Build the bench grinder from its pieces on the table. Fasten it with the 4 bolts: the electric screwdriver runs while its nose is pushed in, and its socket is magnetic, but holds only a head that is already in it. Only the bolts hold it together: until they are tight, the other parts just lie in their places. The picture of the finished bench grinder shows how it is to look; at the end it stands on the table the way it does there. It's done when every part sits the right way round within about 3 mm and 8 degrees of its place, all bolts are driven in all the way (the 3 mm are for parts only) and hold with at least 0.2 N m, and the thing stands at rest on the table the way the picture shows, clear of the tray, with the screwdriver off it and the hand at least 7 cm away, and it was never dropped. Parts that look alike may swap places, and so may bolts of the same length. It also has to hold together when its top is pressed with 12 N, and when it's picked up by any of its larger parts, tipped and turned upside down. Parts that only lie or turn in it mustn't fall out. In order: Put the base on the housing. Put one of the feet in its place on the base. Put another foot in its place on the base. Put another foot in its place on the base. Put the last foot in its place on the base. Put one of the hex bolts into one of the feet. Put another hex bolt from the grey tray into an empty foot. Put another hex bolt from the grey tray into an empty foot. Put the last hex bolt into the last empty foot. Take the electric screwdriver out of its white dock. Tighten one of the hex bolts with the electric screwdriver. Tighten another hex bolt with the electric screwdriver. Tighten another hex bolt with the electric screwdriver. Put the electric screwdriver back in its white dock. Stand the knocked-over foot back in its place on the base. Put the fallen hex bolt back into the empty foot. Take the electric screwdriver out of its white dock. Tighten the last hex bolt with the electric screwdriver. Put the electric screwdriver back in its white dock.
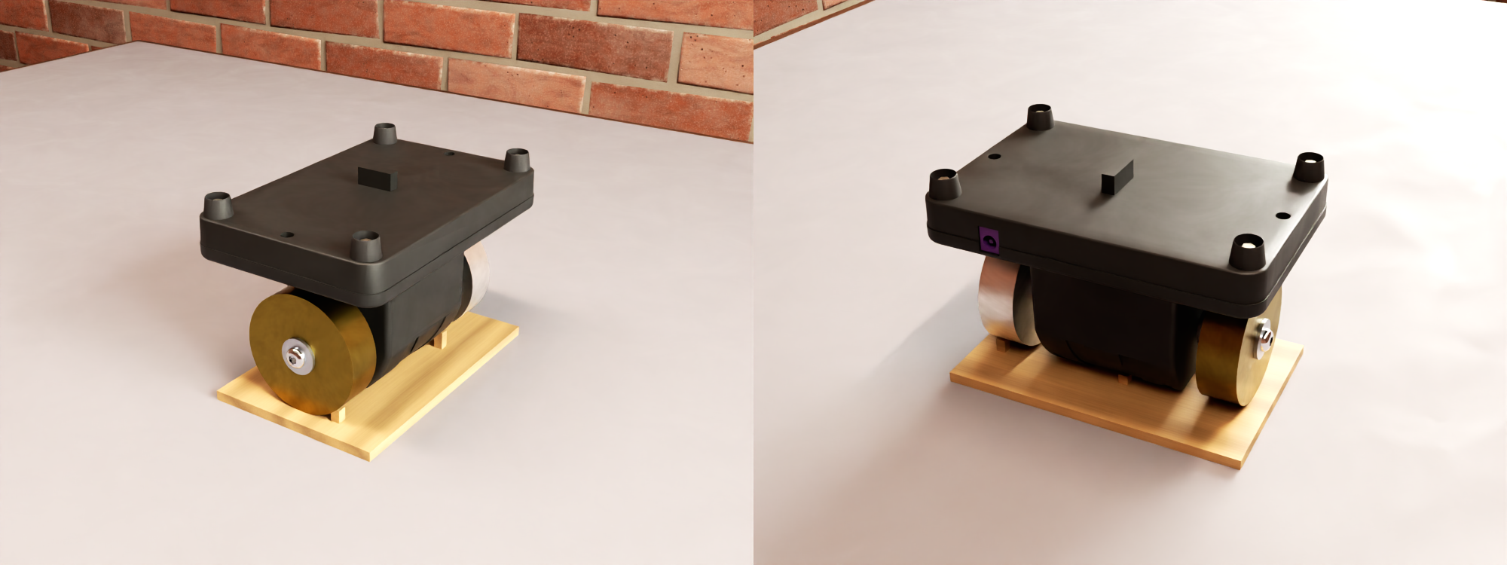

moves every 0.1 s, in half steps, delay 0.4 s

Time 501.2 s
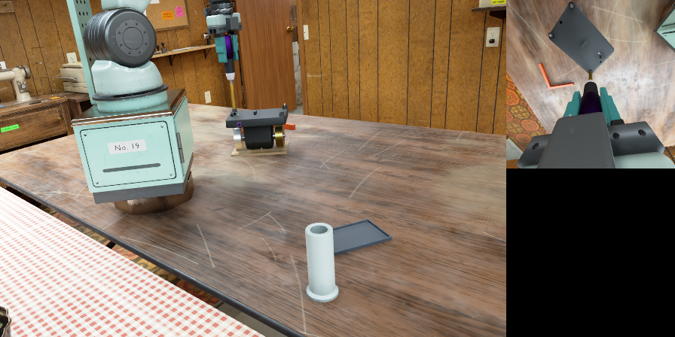C520 R480537578500600500430500429035e462430515

hold
hold
hold
hold
hold
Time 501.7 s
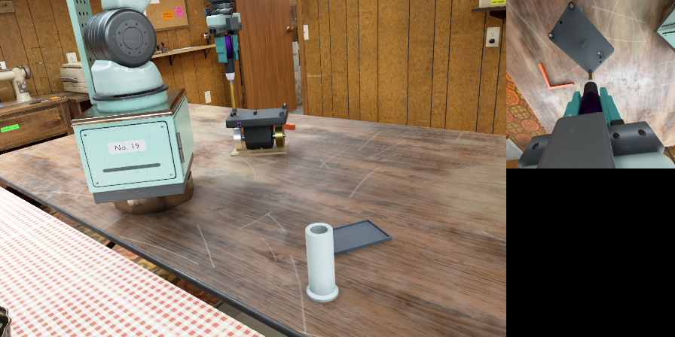C520 R480537578500600500430500429035e462430515

hold
hold
hold
hold
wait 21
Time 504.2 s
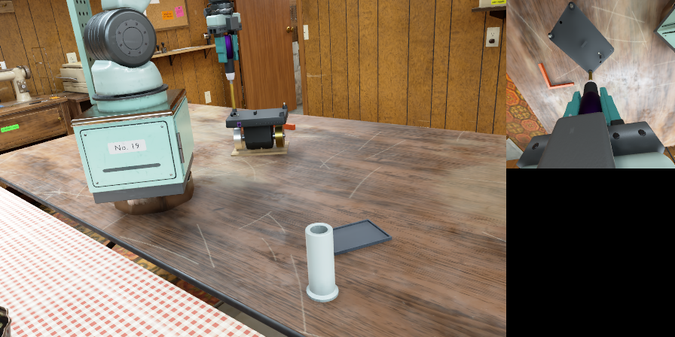C520 R480537578500600500430500429035e462430515

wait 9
R497500501
hold
R498494499
R498488499
R500482500
R500478500
R500472500
